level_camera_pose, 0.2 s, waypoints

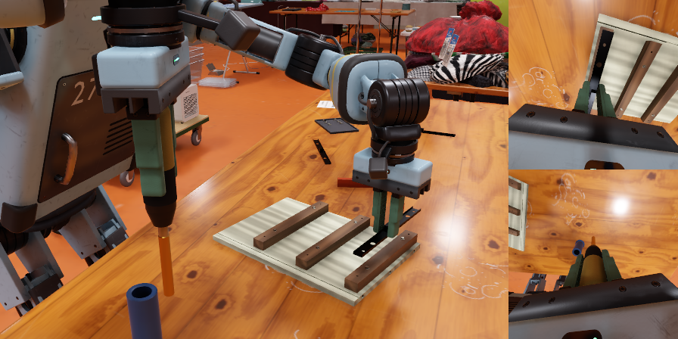R -92 174 430, 0 100 0, -10 0 -100, 32. L 209 388 715, 0 100 0, -75 0 67, 15. Base. Camera 471, -1 37 93, 100 2 0
R477543358500600500490500400032 L552597429500600500425500567015 B500500500

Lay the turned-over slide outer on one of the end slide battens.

R477543358499600499490499401000 L551600428500600500426500567000
